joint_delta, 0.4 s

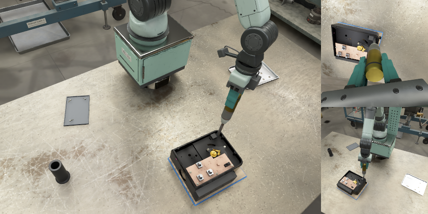R joints -8 24 0 118 -9 34 0, 430 12 250, 10 -8 -99, -26 96 -10, 32. Camera 662 -489 829, -46 40 -80, 57 82 8

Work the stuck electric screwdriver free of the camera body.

R467501485500475508541468
